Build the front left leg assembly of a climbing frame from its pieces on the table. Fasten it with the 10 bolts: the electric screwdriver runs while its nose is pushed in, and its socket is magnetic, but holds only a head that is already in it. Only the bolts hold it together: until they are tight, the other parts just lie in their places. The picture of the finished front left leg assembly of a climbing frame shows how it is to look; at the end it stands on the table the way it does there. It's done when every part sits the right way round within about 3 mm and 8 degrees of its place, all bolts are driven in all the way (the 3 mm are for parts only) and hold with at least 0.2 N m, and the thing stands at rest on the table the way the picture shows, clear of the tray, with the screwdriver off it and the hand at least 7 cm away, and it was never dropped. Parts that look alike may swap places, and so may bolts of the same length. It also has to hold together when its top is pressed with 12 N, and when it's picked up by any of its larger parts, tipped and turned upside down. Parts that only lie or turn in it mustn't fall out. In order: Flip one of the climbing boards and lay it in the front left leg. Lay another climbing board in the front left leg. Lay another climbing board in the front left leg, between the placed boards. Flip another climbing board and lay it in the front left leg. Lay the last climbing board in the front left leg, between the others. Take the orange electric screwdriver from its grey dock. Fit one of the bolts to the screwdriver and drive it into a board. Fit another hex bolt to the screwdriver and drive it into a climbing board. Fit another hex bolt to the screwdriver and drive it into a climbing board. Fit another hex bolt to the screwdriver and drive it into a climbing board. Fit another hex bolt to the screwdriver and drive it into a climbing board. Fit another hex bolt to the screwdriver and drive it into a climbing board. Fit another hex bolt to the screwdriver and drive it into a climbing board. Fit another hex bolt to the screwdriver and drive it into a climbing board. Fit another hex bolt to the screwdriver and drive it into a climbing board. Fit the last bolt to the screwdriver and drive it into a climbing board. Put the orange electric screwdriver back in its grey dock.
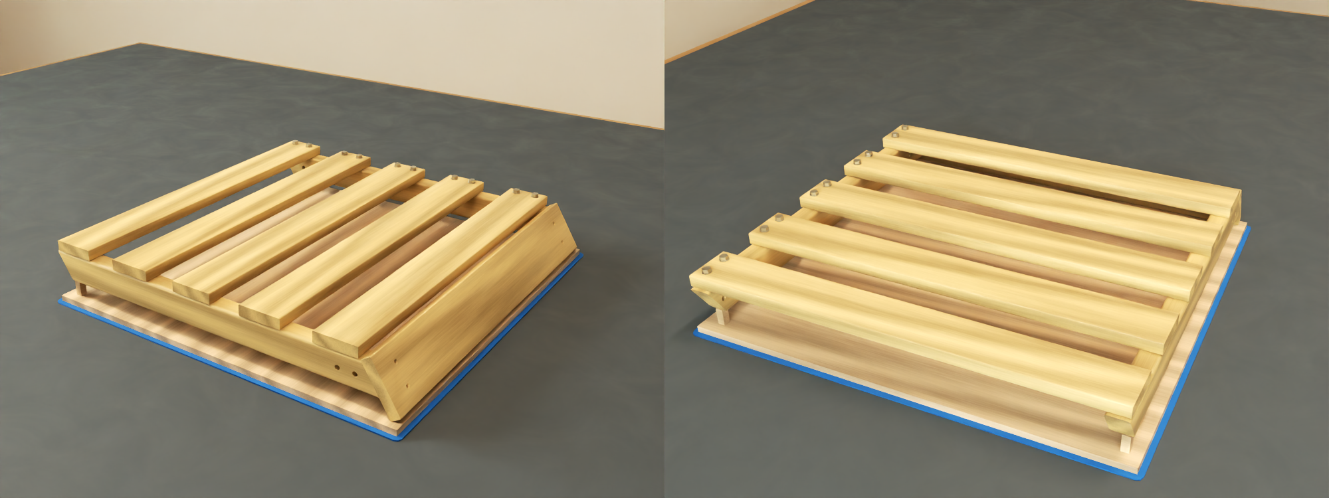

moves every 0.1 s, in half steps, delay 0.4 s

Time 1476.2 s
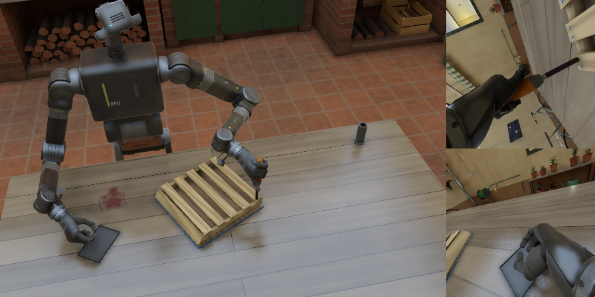C543 R367840499581557511515499401002t518535606i518560608m506543574r490540566l478539559e310819594 L536804539594533508495490599000t565404579i521470570m506472559r489473553l473466563e514791634

L500512500
hold
hold
L501512502
hold
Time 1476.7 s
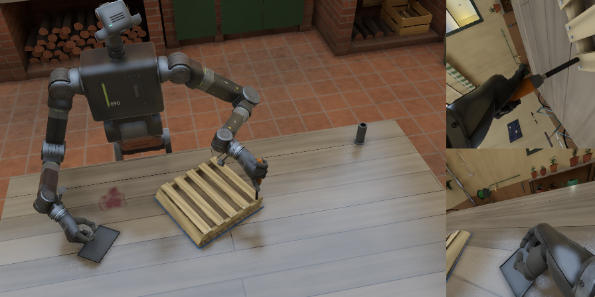C543 R367840499581557511515499401002t518535606i518560608m506543574r490540566l478539559e310819594 L536804539594533508495490599000t565404579i521470570m506472559r489473553l473466563e514791634

L500512500
L500512500
hold
hold
L500512500
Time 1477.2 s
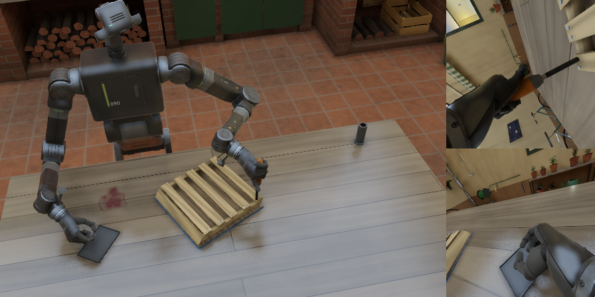C543 R367840499581557511515499401002t518535606i518560608m506543574r490540566l478539559e310819594 L536804539594533508495490599000t565404579i521470570m506472559r489473553l473466563e514791634

hold
Ll500500498
hold
hold
hold
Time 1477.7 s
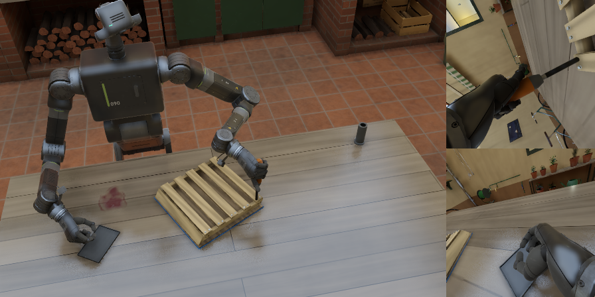C543 R367840499581557511515499401002t518535606i518560608m506543574r490540566l478539559e310819594 L536804539594533508495490599000t564403578i521470570m506472559r489473553l473467562e514791634

hold
Le354642507
hold
hold
hold
Ll500499497
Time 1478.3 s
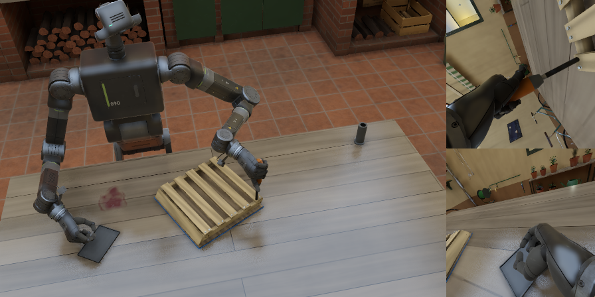C543 R367840499581557511515499401002t518535606i518560608m506543574r490540566l478539559e310819594 L536804539594533507496490599000t565404579i521470570m506472559r489473553l473467562e514791634

L500510500
L499504498
L497496497
L497490497
L496484498
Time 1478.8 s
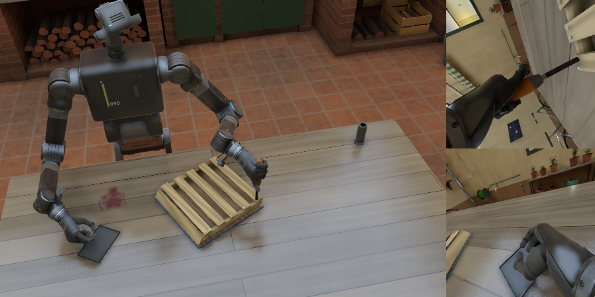C543 R367840499581557511515499401002t518535606i518560608m506543574r490540566l478539559e310819594 L536804539594533508495490599000t565404579i521470570m506472560r489473553l473467562e496809635

L497474500
L504462505
L509464511
L514480514
L514498514
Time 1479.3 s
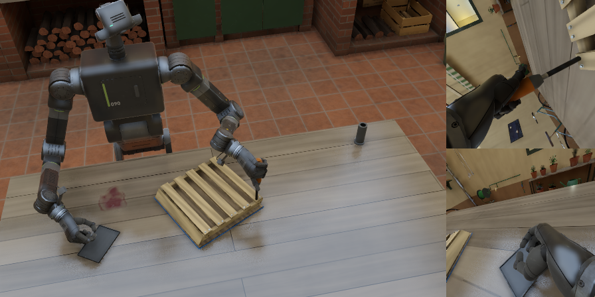C543 R367840499581557511515499401002t518535606i518560608m506543574r490540566l478539559e310819594 L536802539594532508495489599000t565404579i521470571m506472560r489473553l473467562e496809634

L510510510
L503512503
hold
hold
L499498498
